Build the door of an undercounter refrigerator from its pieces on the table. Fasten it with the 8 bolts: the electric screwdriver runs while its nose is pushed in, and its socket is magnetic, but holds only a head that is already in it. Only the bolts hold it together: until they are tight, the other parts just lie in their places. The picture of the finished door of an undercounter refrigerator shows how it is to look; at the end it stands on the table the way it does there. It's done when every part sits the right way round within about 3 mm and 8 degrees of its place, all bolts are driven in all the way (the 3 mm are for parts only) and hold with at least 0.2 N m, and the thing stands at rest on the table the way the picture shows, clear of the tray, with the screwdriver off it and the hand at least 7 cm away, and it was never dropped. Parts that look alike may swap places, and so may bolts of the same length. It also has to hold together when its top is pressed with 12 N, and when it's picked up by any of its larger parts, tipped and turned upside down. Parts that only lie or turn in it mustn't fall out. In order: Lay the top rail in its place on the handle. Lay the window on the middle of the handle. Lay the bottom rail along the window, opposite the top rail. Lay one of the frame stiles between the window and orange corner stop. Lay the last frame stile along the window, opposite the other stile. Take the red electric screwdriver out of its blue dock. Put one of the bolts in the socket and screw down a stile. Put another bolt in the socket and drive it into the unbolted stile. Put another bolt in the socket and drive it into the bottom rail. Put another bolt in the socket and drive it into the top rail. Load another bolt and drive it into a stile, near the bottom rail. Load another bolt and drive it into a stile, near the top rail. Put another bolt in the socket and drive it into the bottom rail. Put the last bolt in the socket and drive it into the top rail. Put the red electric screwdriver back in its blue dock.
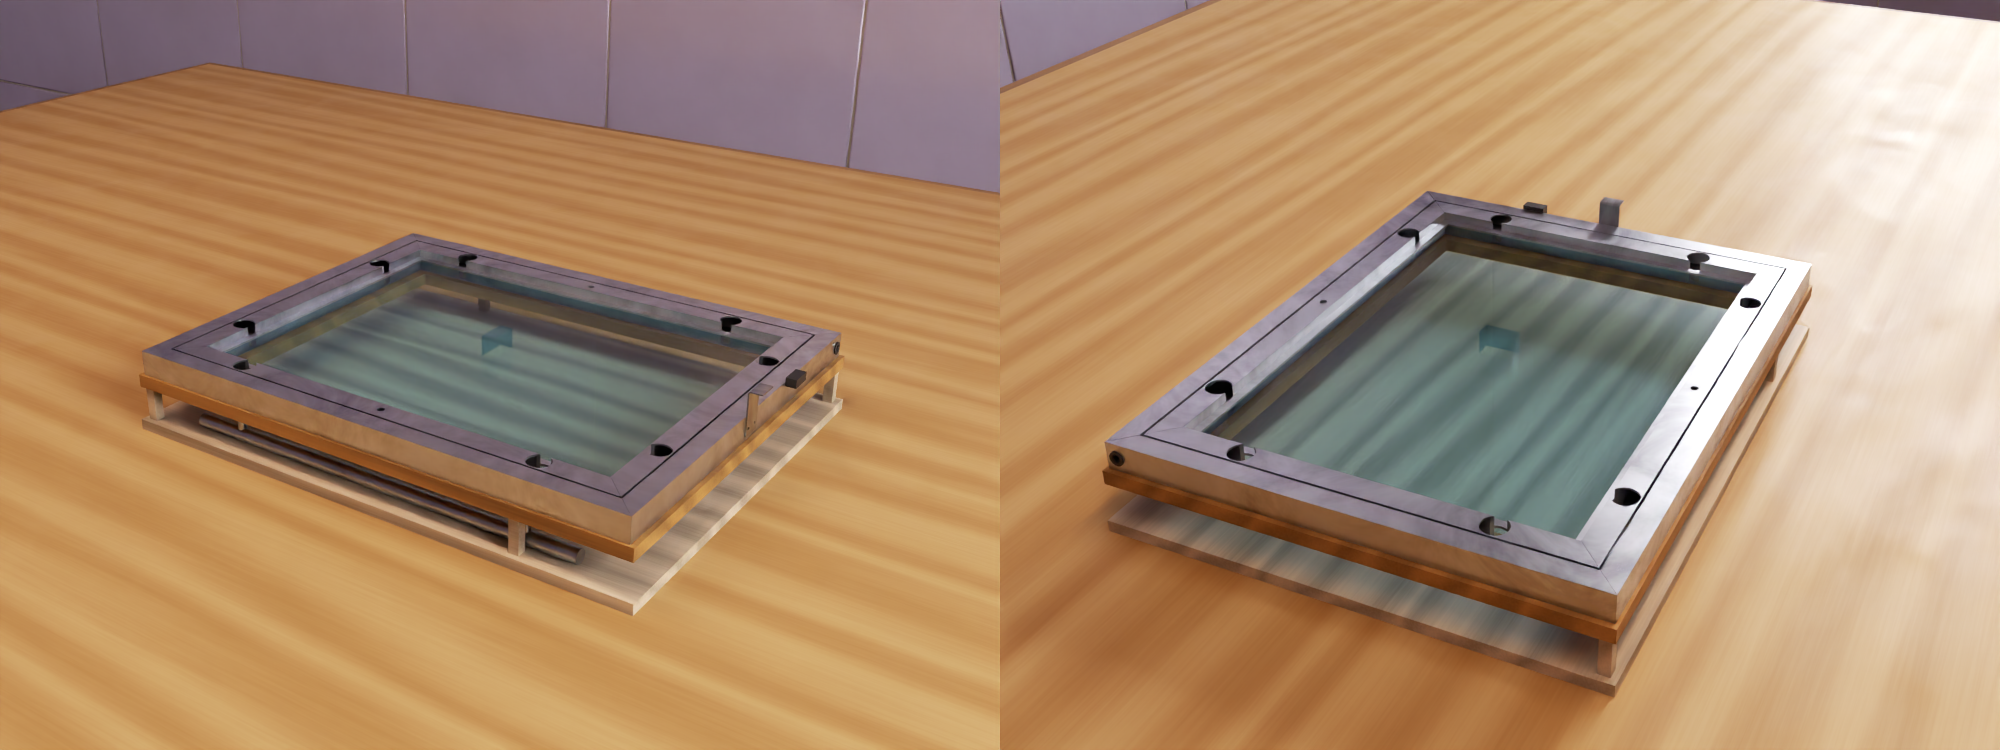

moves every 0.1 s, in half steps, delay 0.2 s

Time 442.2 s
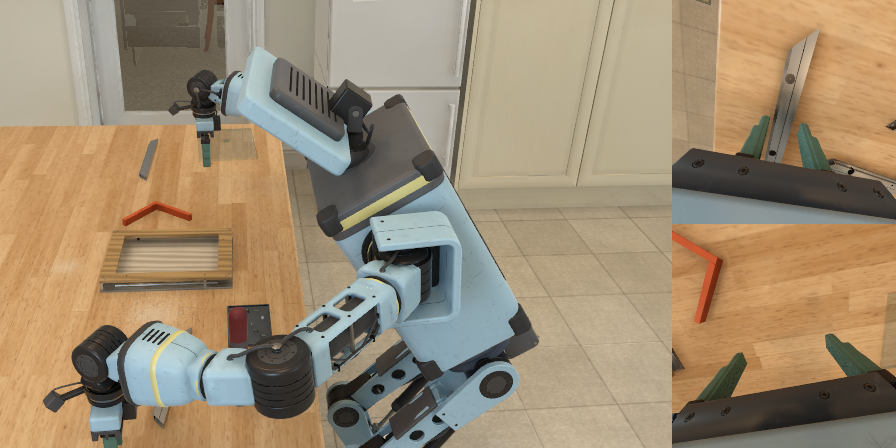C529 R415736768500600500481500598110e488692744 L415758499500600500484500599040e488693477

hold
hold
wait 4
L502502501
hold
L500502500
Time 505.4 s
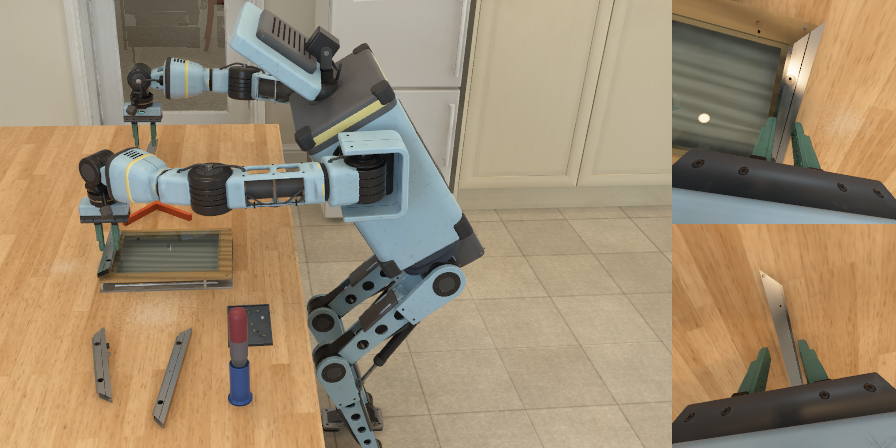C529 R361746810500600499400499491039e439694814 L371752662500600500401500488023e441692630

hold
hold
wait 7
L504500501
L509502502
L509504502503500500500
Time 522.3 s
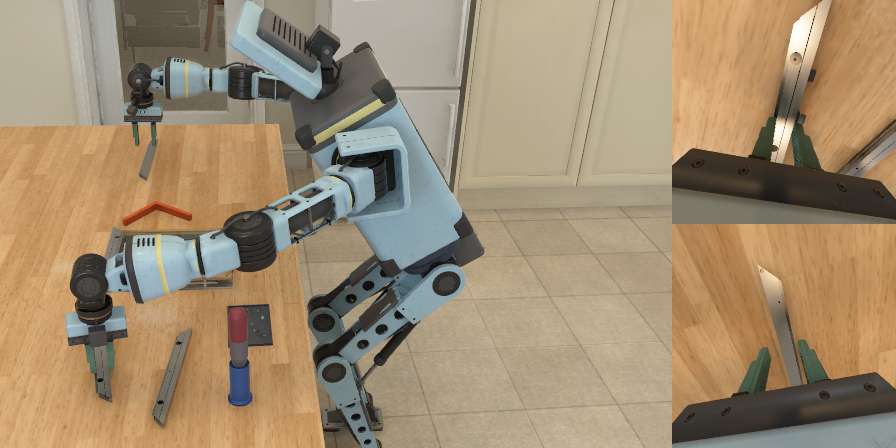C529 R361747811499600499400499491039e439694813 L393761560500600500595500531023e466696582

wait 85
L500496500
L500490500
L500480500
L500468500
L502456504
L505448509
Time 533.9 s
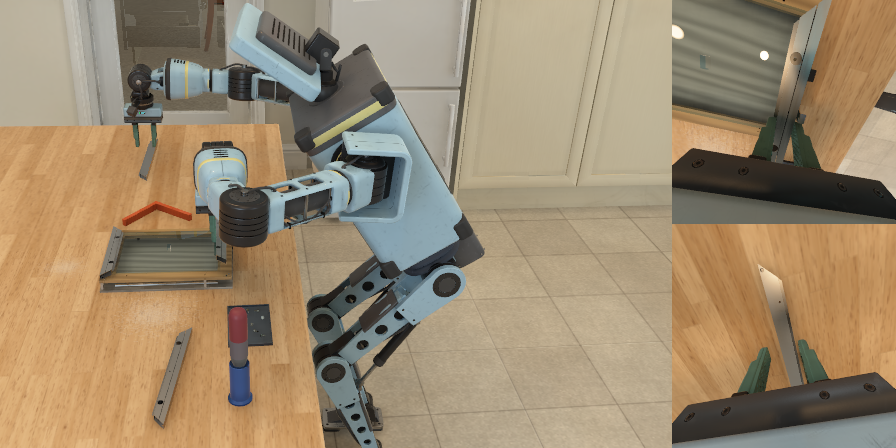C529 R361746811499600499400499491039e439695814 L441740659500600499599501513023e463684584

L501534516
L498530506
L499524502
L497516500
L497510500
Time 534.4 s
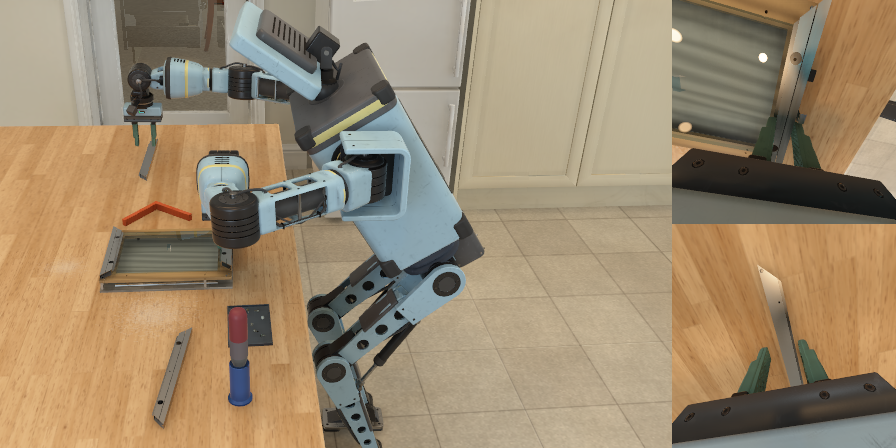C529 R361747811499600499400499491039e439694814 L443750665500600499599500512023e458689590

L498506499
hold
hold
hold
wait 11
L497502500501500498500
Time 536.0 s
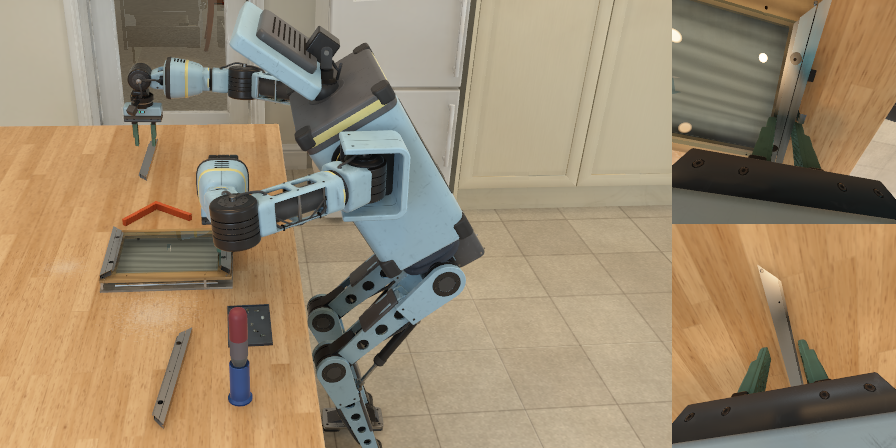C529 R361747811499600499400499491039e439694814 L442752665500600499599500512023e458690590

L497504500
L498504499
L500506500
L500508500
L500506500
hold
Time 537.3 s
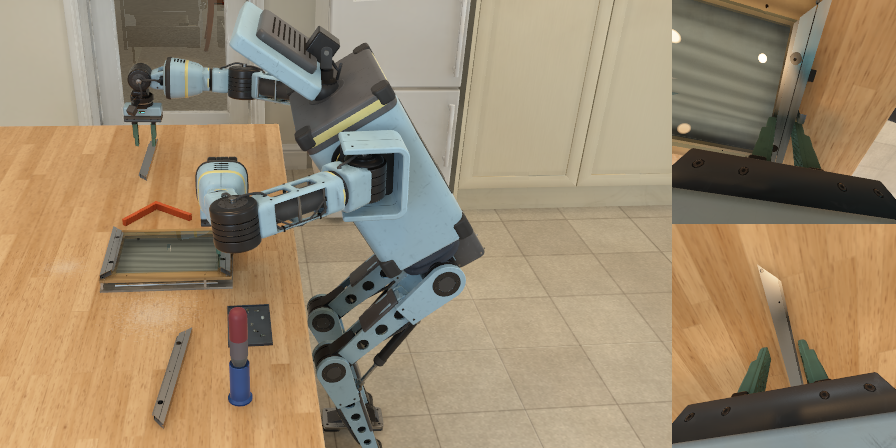C529 R361747811499600499400499491039e439694814 L442753665500600500599500512023e458691590

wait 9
L500500500500500500515
L500500500500500500511
hold
hold
L500498500
L498494499
L500486497
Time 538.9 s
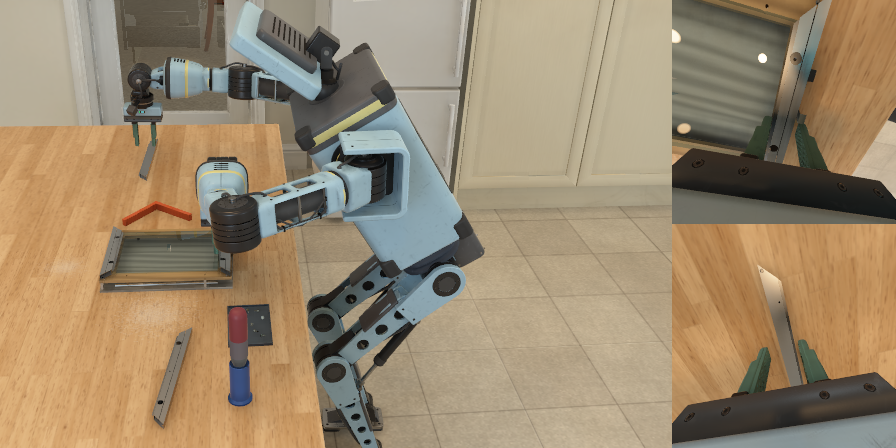C529 R361747811499600499400499491039e439694814 L442753665500600500599500512034e458691590

L501472498
L502462501
L502454501
L500458500
L497468500
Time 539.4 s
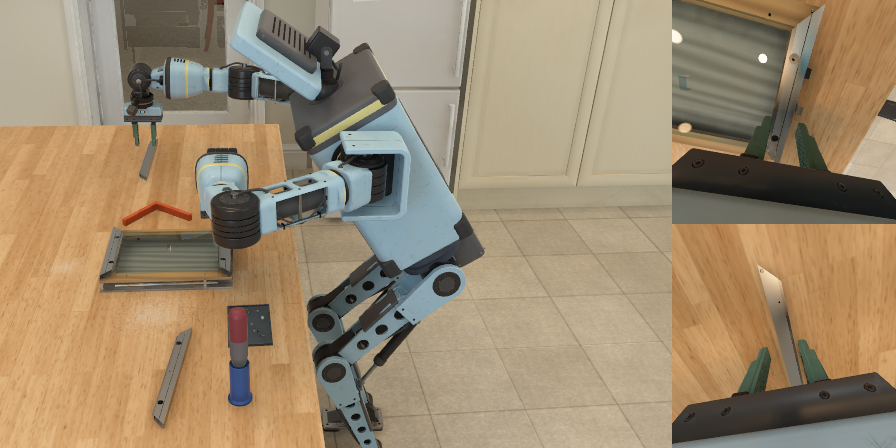C529 R361747811499600499400499491039e439694814 L442746664500600500599500512034e459688589

L497482500
L499492502
hold
hold
hold
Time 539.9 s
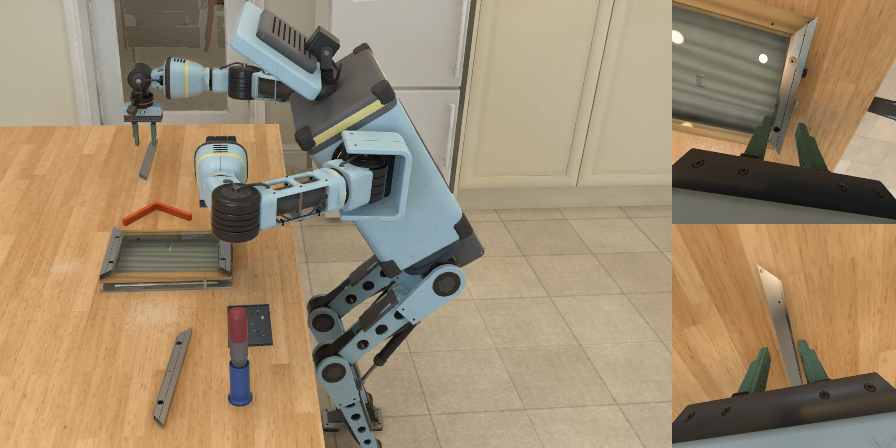C529 R361747811499600499400499491039e439694814 L442740665500600500599500512034e459685589

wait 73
R500504500
R500510500
R500522500
R500534500
R500540500
R502542501
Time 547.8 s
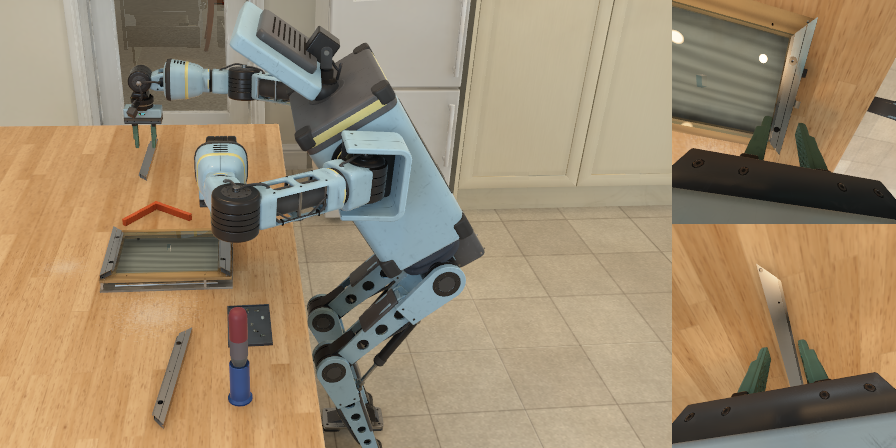C529 R361749811499600499400499491039e439695813 L442740665500600500599500512034e458685589

R502538501
R500532500
R500524500
R500514500
R500508500
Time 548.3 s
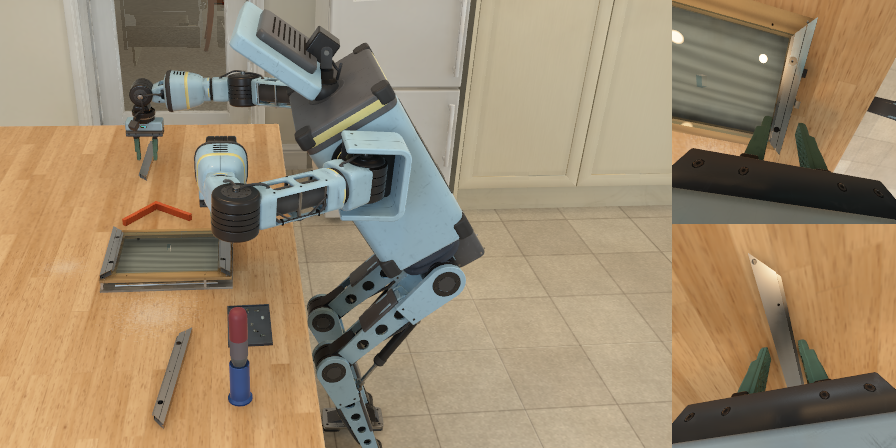C529 R361759811499600499400499491039e439700813 L442740665500600500599500512034e458685589

R500504500501500498500
R500500500
hold
hold
R500500500500500500460
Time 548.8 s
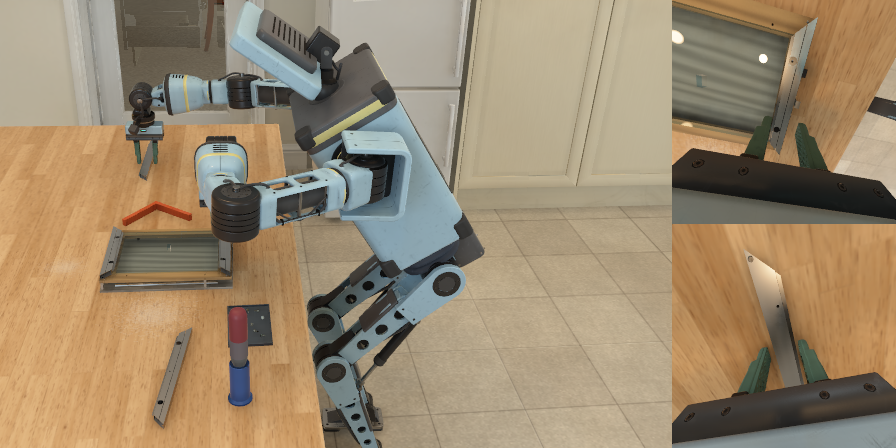C529 R361762811500600499400500491039e438700812 L442740665500600500599500512034e458685589

hold
hold
hold
hold
hold
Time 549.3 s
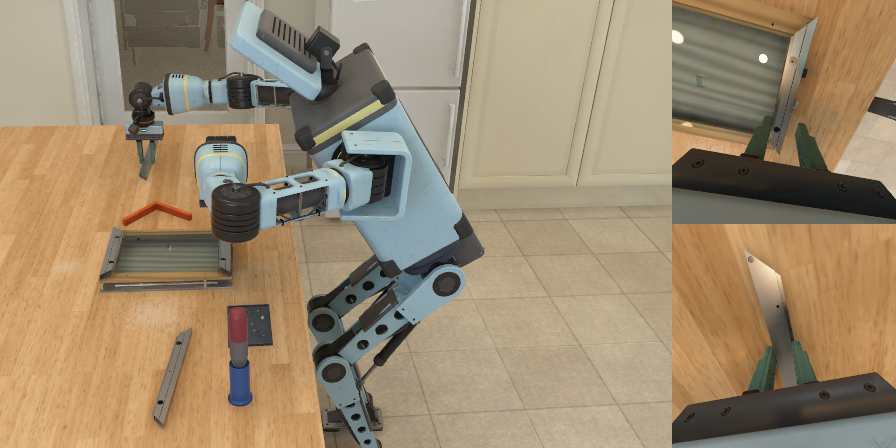C529 R361762811500600500400500491023e438700812 L442740665500600500599500512034e458685589

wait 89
R500498500 L496498502503498500500
R500496500 L491496505507492501500
R500486500 L481492511516484499504
R501476498 L468488518526476500500
R501464496499502502500 L454482527535466497500
R501454493497504500500 L441476533546456493500e520520478
R501446483494506498500 L429472539554450489500
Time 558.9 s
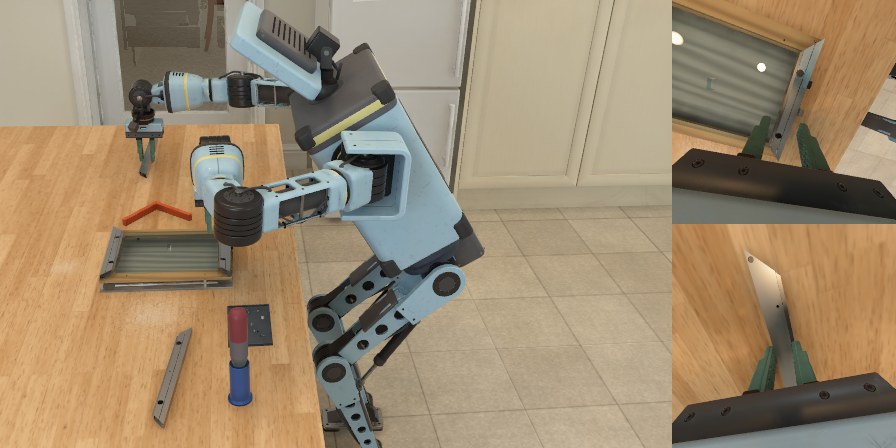C529 R361759811500600500400500491023e438699812 L438738667500599511597498523038e460686587

R503446470488512496500 L421470540559448483500
R505450451481520495500 L417470542563448478505
R508458435473526492500 L417470542564450473500
R509462421467532487500 L420470541563456468500
R510466409464536485500 L420472541564460464497
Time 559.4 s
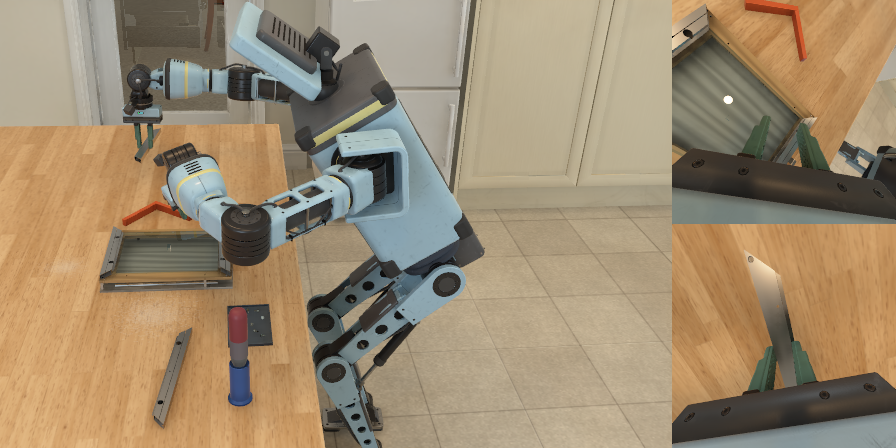C529 R362745804501600490400501501023e438695813 L418731678497582557576465555042e464695583

R511470405462536483500 L421474540565466459500
R512470406460536479500 L422478538566472455500
R511472405460536477500 L425480538561478454500
R510474406461536475500 L431484537556482457500
R510474406462534471500 L443486537548488464500
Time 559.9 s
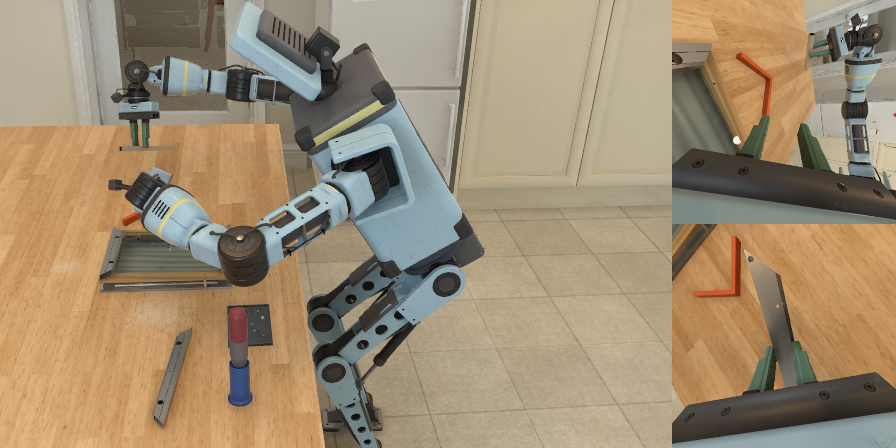C529 R365736780506590457407521530023e437696811 L397723688493538592534414539040e461712591

R511472407462530468500 L458490538538492471500
R511472405462528468500 L469492537525496481500
R511474405463526466500 L481496531515498491500
R511478405464524462500 L492498524
R511480407464522459500e501532483 L496500518501498498500
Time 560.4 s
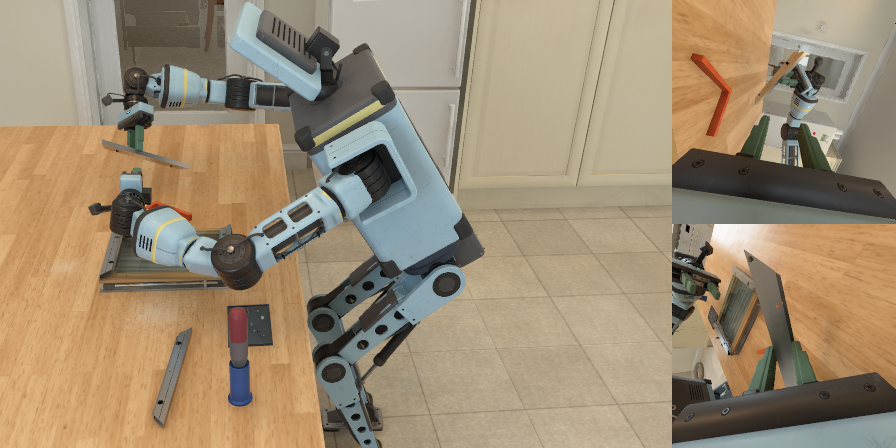C529 R367728755510566426429557542023e437703809 L382720698489503599501400503040e456724607

R512480410464518459500 L500500510
R512478410464516459500
R510482412465514457500
R508486418466510459500 L500500500
R507490429470506464500
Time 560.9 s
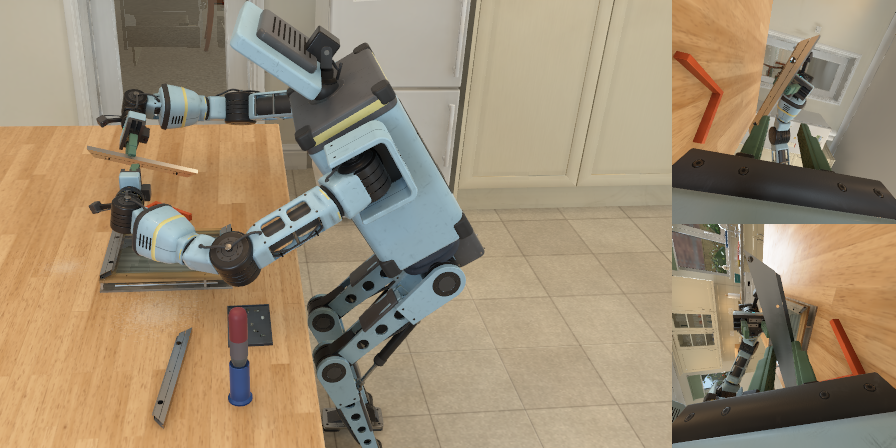C529 R370722729513532406465590526023e436712803 L381720702489500599500400500040e455725611

R504490442475506470500
R503492457482504478500
R502496471488502486500
R501498486493500492500
hold
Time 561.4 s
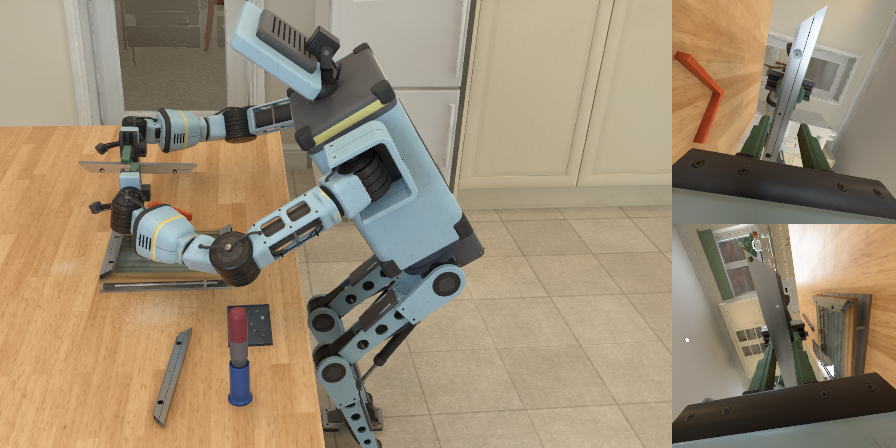C529 R372719711512503401497600503023e436722795 L381720702489501599500400500040e455725611

R501500498500500500500
hold
hold
hold
hold
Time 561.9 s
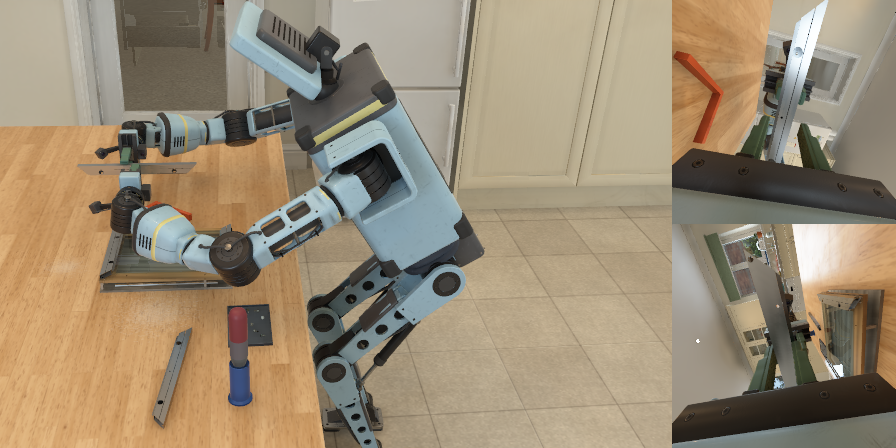C529 R372719709512500401500600500023e436723793 L381720702489501599500400500040e455725611

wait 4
L499500502
L498500506
L499498512502500501500
L499498517
L500498520
L497498520501498498500
L496498518
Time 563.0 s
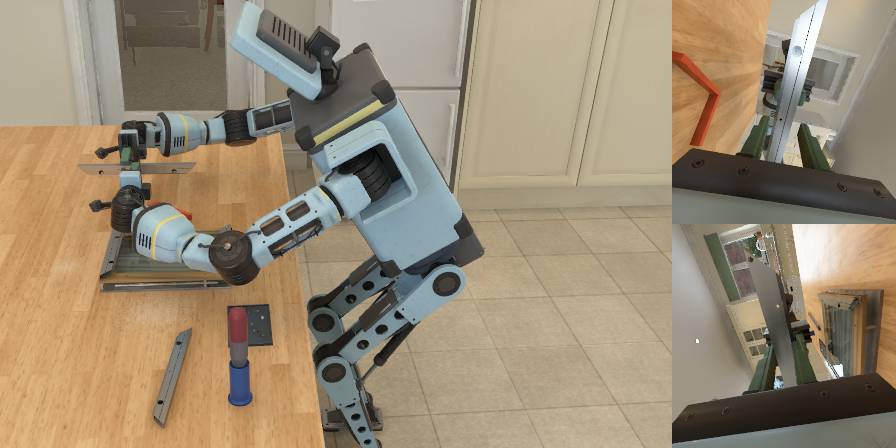C529 R372719709512500401500600500023e436723793 L381720704489500599500400500040e454725612

L498498516
L499498512
L499500507
hold
hold
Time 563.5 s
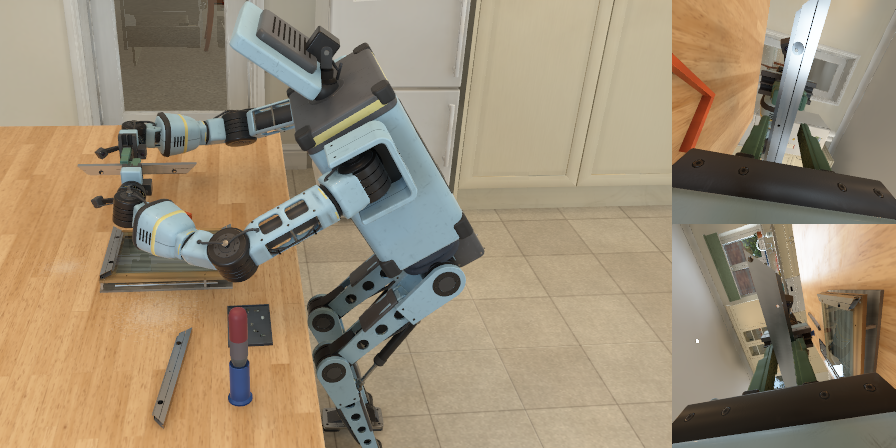C529 R372719710512500401500600500023e436723793 L380719709488499599500400499040e453725615

hold
hold
hold
L500500500500500500460
hold
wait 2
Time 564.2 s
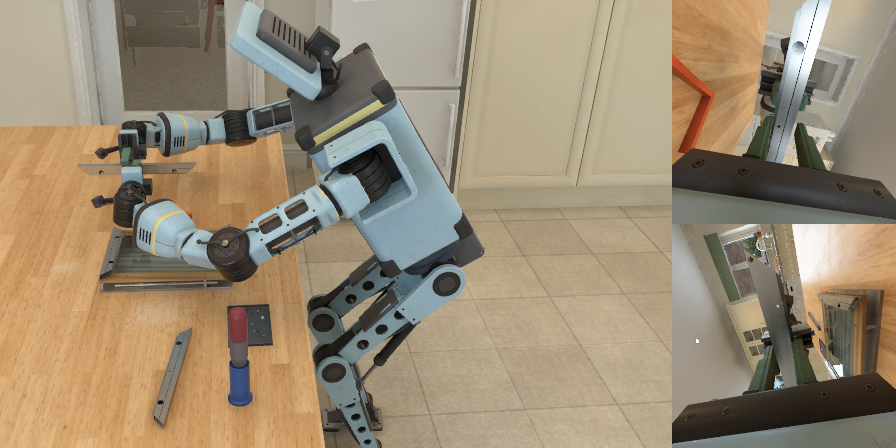C529 R372719709512500401500600500023e436723793 L380719709488499599500400499025e453725615

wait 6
R500500500500500500516
hold
hold
hold
R500500503
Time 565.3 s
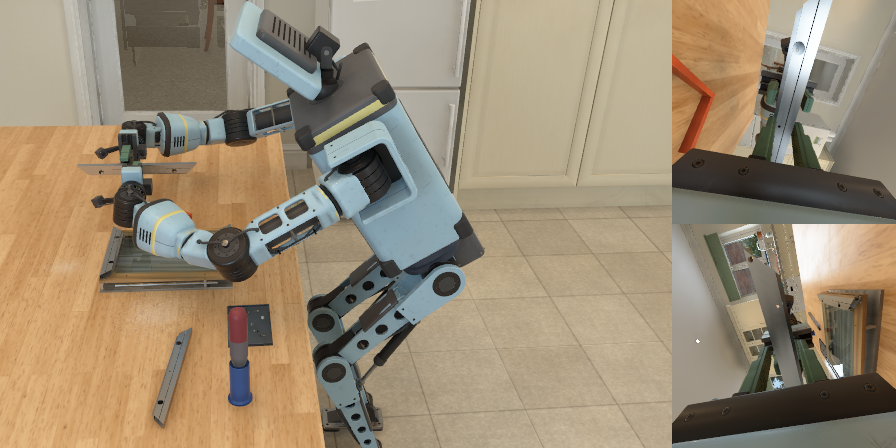C529 R372719710512500401500600500039e436723793 L380719709488499599500400499023e453725615

R501500506 L500500497
R499500514 L499500494
R497500523 L500500490
R494500531 L501500488
R493500535 L503500490
R495500532 L502500491
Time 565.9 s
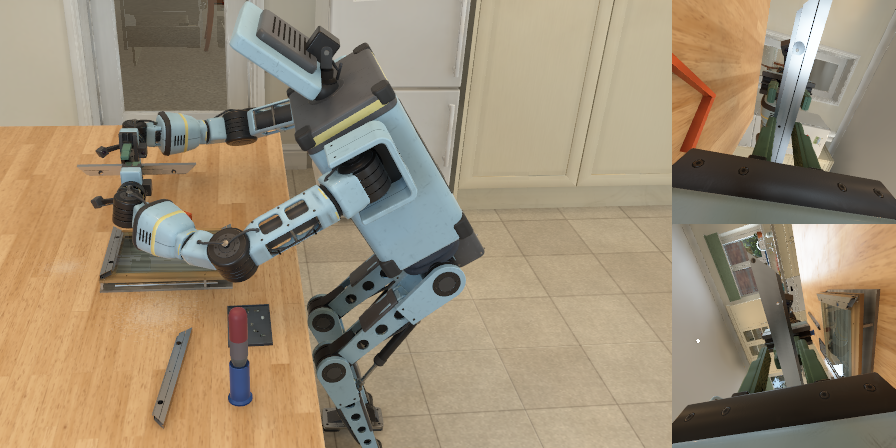C529 R372719712512500401500600500039e437723795 L380719708488499599500400499023e453725615

R497500523
R499500512 L500500497
hold
hold
hold
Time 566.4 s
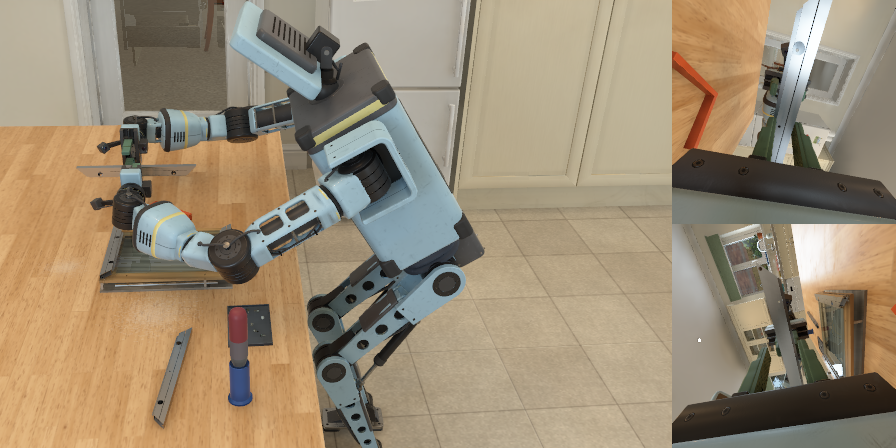C529 R370719719512500401500600500039e437722797 L381719706488499599500400499023e454725613

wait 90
R499500504 L503500500497500500500
R499500512 L506502499492500501500
R499502517506500505500 L508504499481500498500
R498504519514498511504 L512506497472500496500
R498506519525496520500 L518512496464500495500
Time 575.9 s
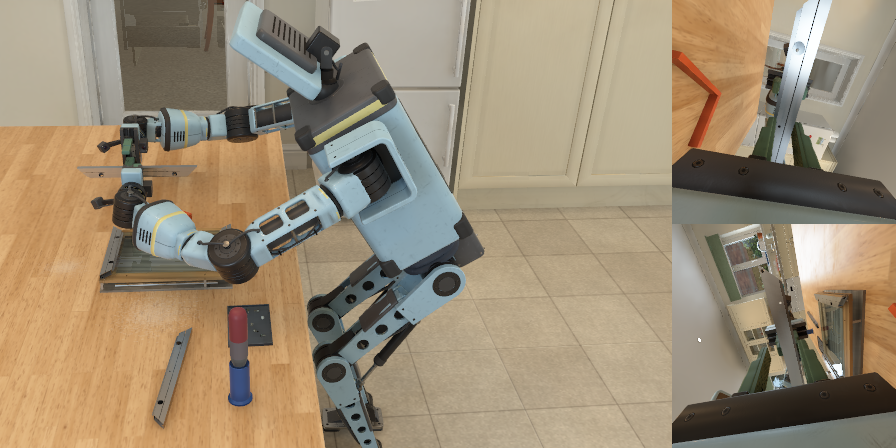C529 R370719721512501401500600501039e438722798 L382720706488504599500400504023e454724612

R500510520536494528497 L522518492454500494500
R501514518549490535500 L526520490446502494500
R500518513559486541500 L529524489444502494500e483394486
R499518512566480546500 L530528488442500493500
R497516513568476546500 L531528486441500492500
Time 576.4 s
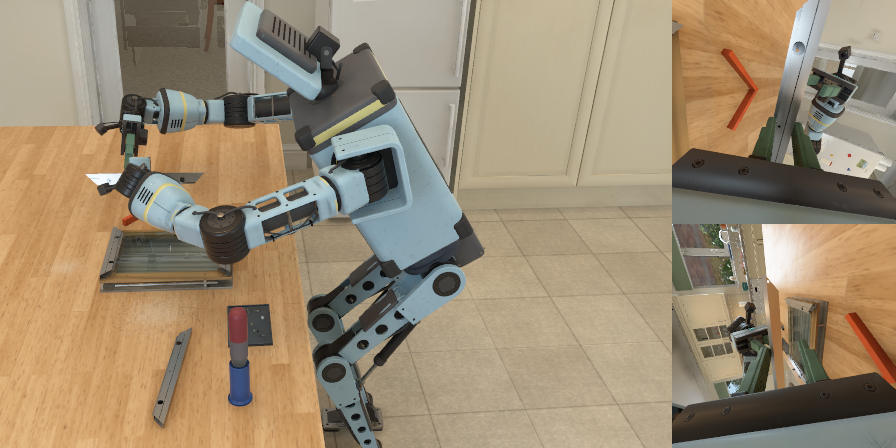C529 R370722726513536408474591532040e436713801 L387724705489543589495410543023e451706604

R497514513569470541500 L531530486441500492500
R497512513570466537500 L529532485442500493500
R496508515569464531500 L531534483442500493500
R498506516566464526500 L530536481442500493500
R498504516558468520500 L529536482445502493500
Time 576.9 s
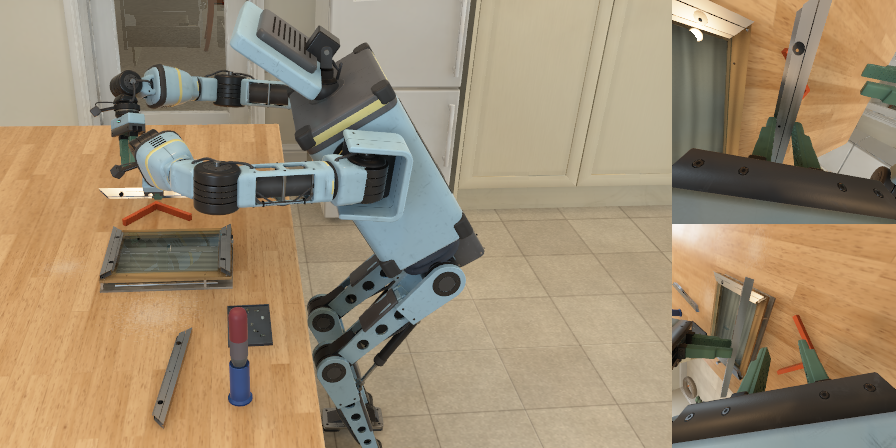C529 R370726729508588453433540563040e430695797 L395732701493584553490446584023e447681609

R497502513547472514500 L528536484448502492500
R498500509534480509500 L522536484456500494500
R499500504522488504500 L517536485465500496500
R499500502510494503500 L513536490477500497500
R500502500504498501500 L508534493486500499500
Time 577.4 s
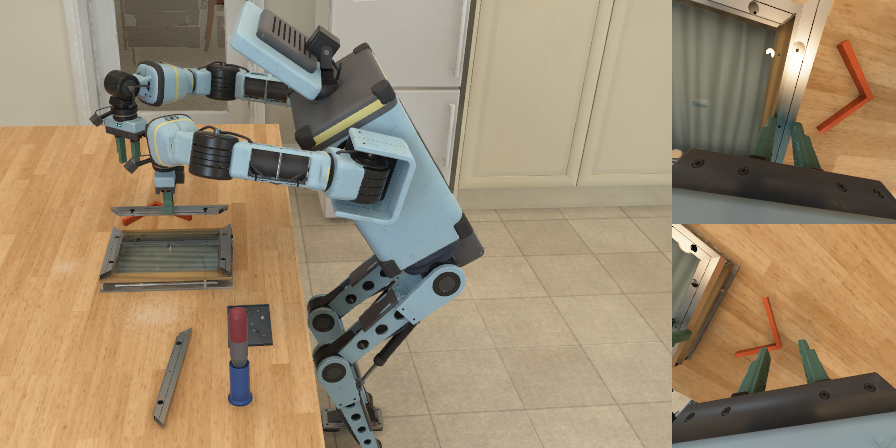C529 R369727732501600497415503552040e426684785 L402742696499600510488490599023e443671626

R500500500 L505532494
L503526492498500499500
L502518494
L498512499
hold
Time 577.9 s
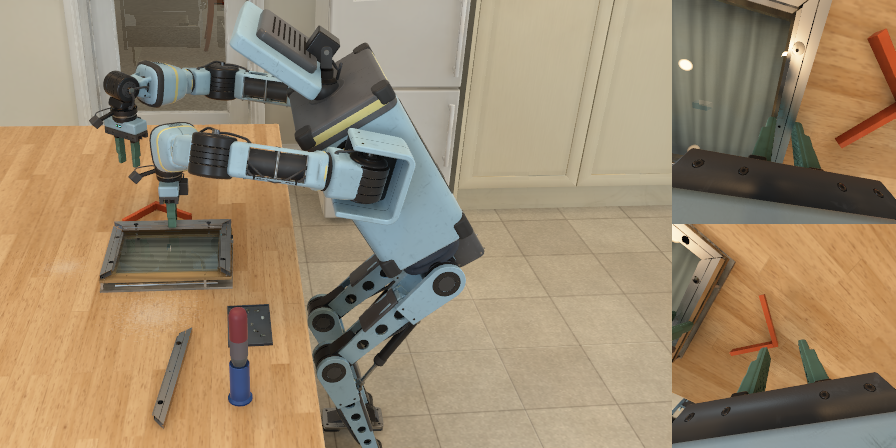C529 R369727733500600500414500551040e426684783 L404751693501600500488500599023e442673630

hold
L500500500
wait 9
L501502496
L502502494
L501504496
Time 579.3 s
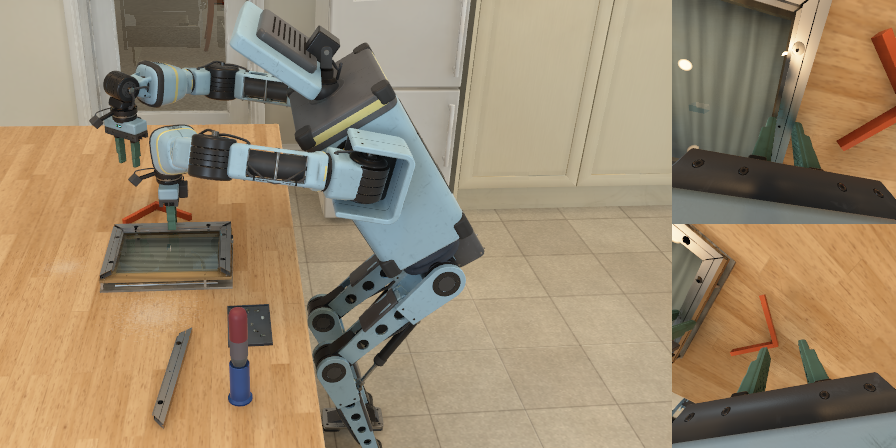C529 R369727733500600500414500551040e426684783 L404752693500600500488500599023e442674630

hold
L500506500
L502510501
hold
hold
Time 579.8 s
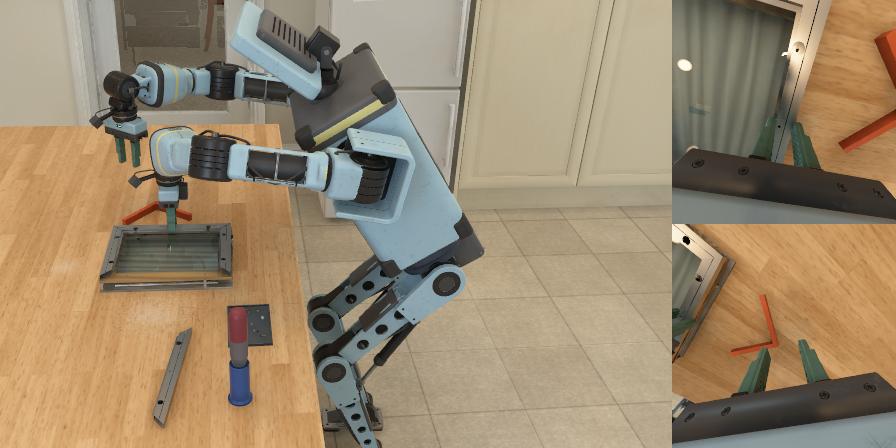C529 R369727733500600500414500551040e426684783 L404753693500600500488500599023e442674630

L500500500
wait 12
L503500500500500500515
L503500500498500499511
hold
hold
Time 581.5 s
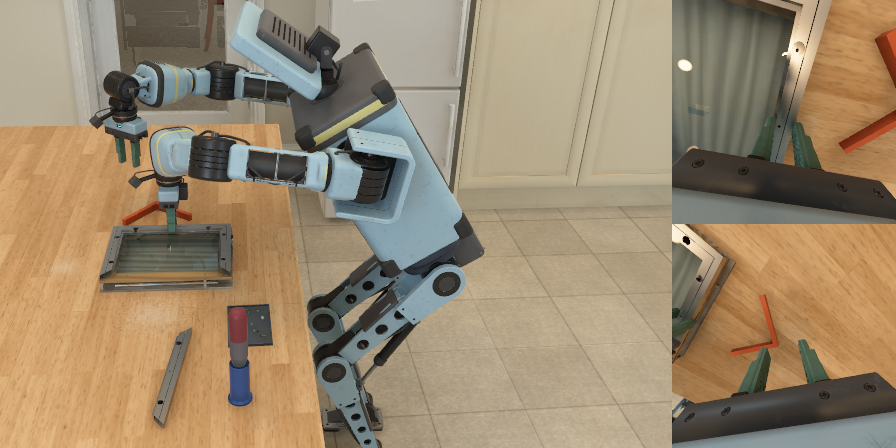C529 R369727733500600500414500551040e426684783 L404753693500600500488500599031e442674630

hold
L500496500
L500492500
L498480499
L498468499
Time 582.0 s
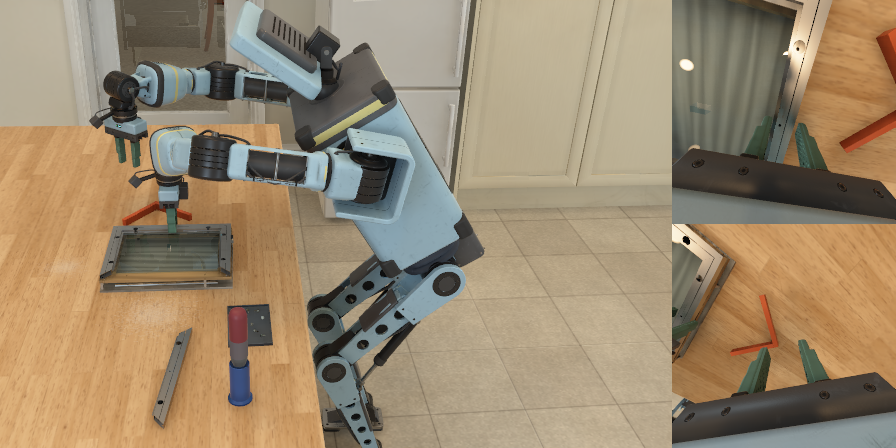C529 R369727733500600500414500551040e426684783 L404752693501600499488501599034e442674630

L498460499
L501456498
L500462500
L500472500
L500486500
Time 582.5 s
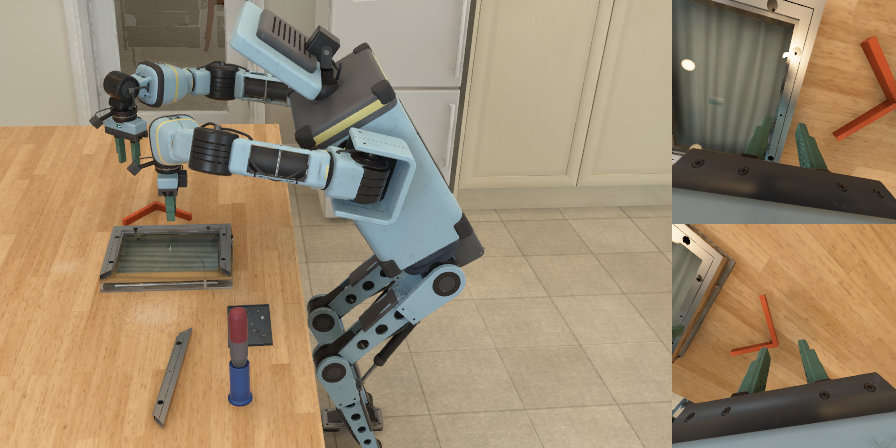C529 R369727733500600500414500551040e426684783 L404743692500600499488501599034e443670629

L500494500
hold
hold
hold
hold
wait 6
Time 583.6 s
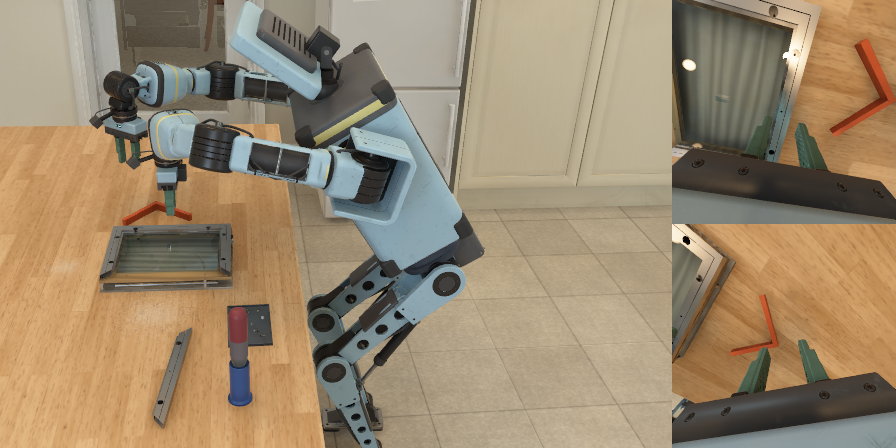C529 R369727733500600500414500551040e426684783 L404740692501600499488501599034e443668629

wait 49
R505500496 L500494497
R512502491 L501484493
R521508483 L501468488
R530514475 L501454483
R540520468 L500440474
R548528464 L501430466
R549536462 L502424458
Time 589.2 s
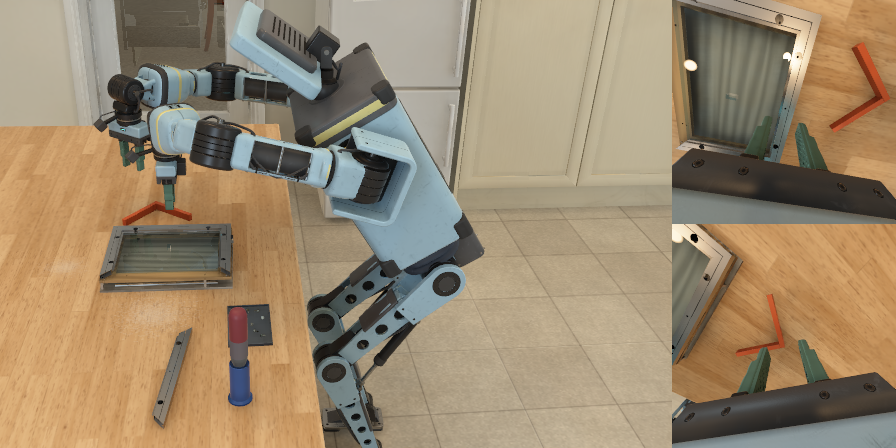C529 R373729729500600500414500551040e426685784 L404734690500600499488501599034e444665626

R545540464 L501422453
R536536470 L499424449e527464465
R527532478 L500428444
R518524486 L499436439
R511514493 L498446438
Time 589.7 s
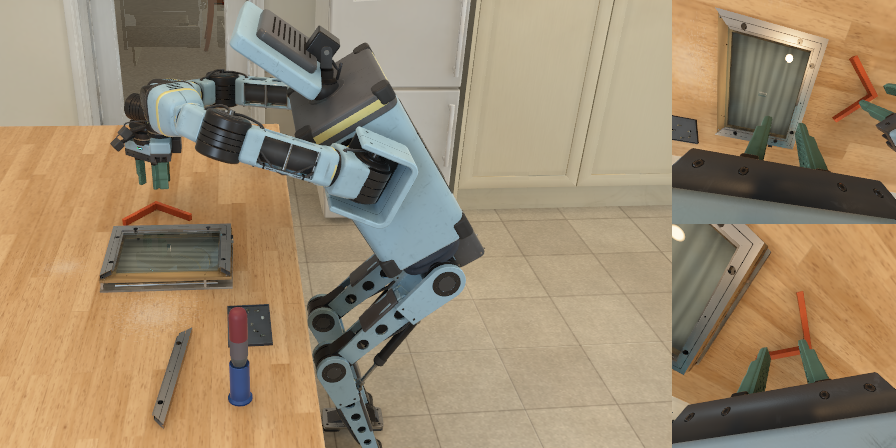C529 R385738720500600500414500551040e426690785 L404713678500600499488501599034e450655617

R505508496 L499460446
R501502498 L500472454
L500484467
L500492477
hold
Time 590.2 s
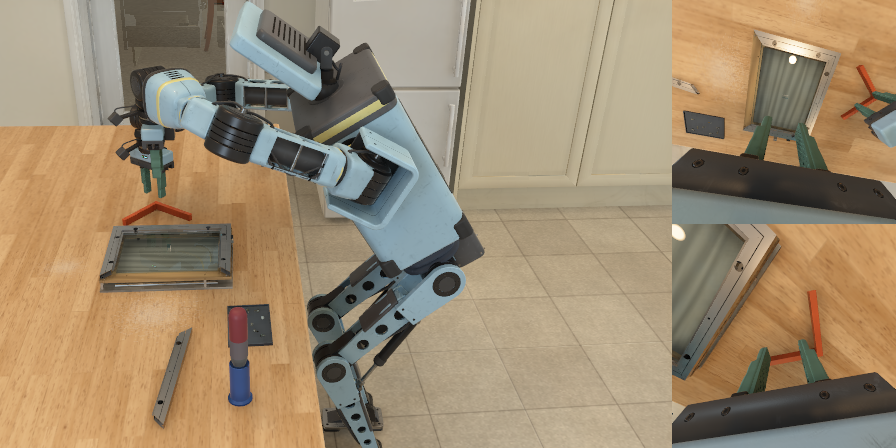C529 R388741717500600500414500551040e426692784 L404700663501600500488500599034e457651608

hold
L500500500
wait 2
B500501501
B500504503
B501508507
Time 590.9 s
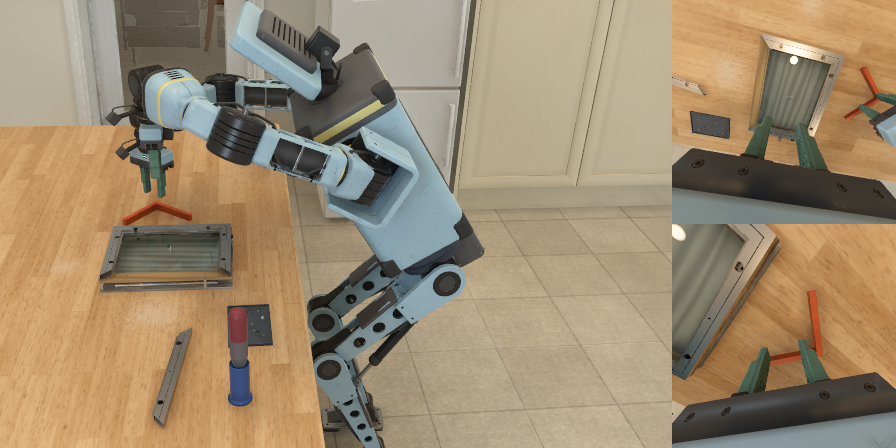C529 R388741717500600500414500551040e426692784 L404699660501600499488501599034e458651606

B501512510
B501515513
B501518516
B501522519
B501525521
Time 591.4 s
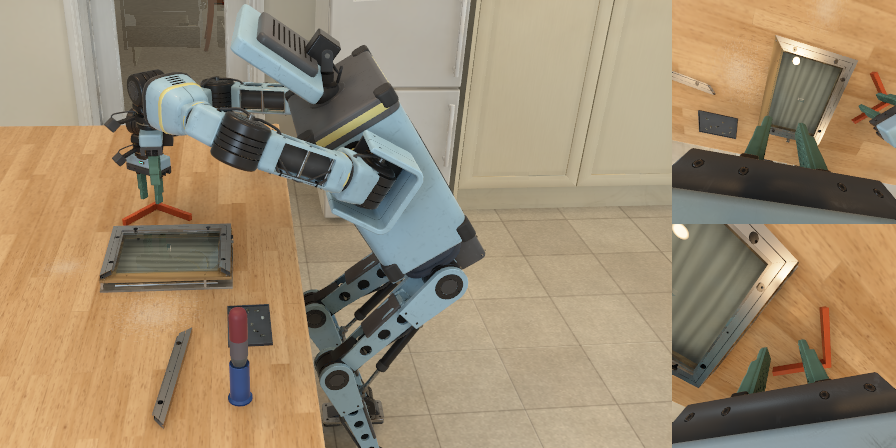C529 R388741706500600500412500548040e424692776 L406699650501600499485501599034e461651599

B502527524
B502530526
B502532528
B502534529
B502535531
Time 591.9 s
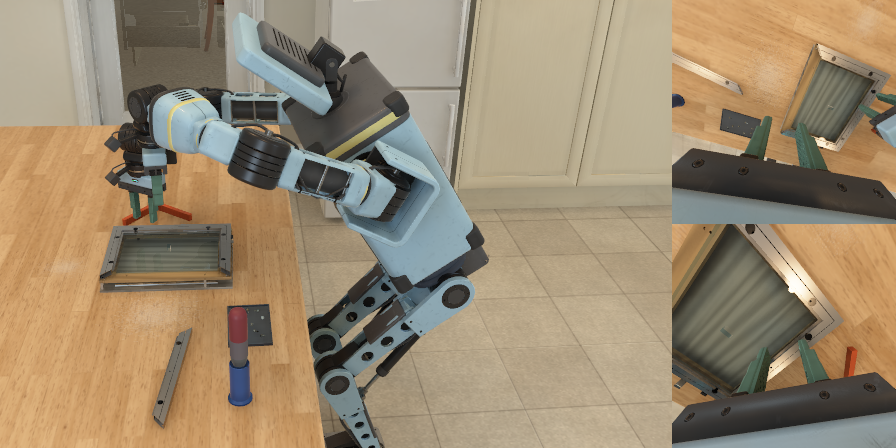C529 R390741679500600500408500540040e420692753 L413699624501600499476501597034e471651579

B502537532
B502538533
R500500500 B501539533
B501539534
B502538534
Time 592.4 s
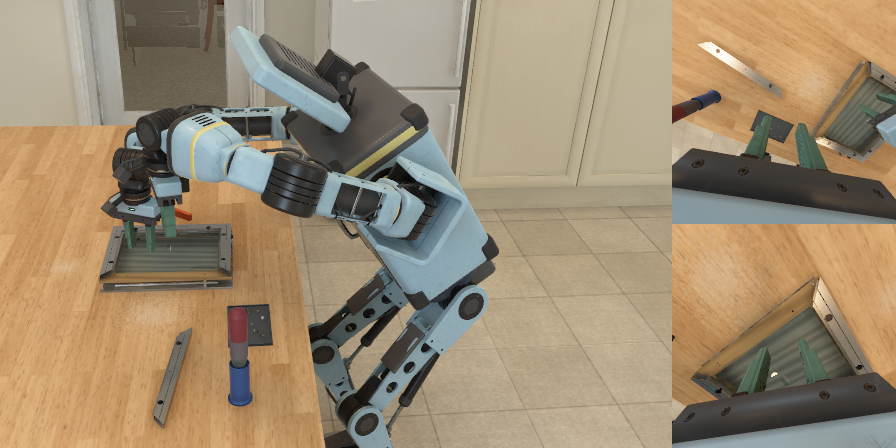C529 R396741642500600500404500528040e417692719 L426699590501600500464501593034e489651553

B502538533
B502537532
B502536531
B502534530
B502533528
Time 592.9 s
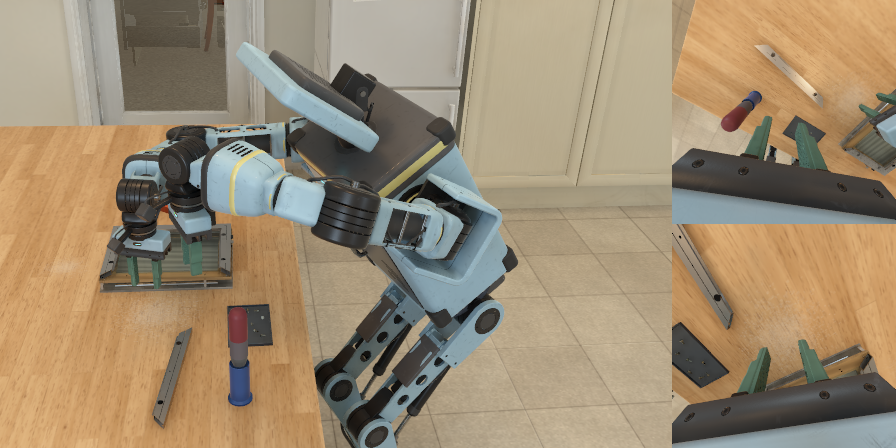C529 R408741604500600500401500516040e419692683 L444699557501600500453501588034e511651528

B502531527
B501528525
B501525522
B501522519
B501519516
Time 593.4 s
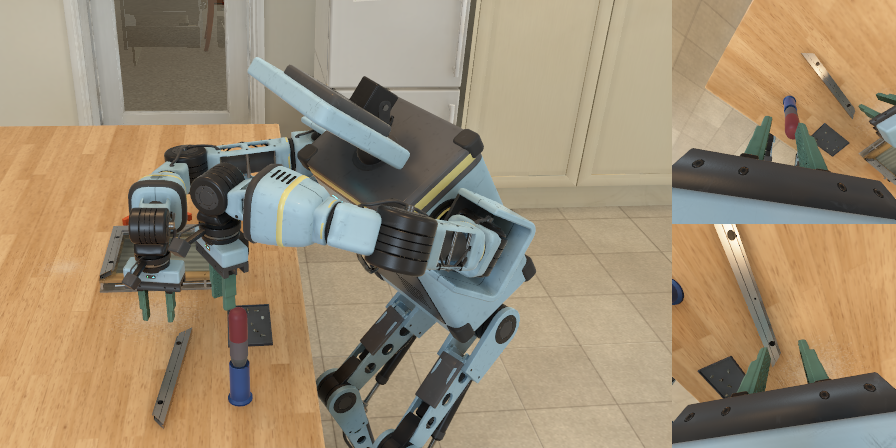C529 R421741575500600500400500506040e424692654 L461699531501600500444501583034e532651509

B501516514
B501513511
B501509508
B501505504
hold
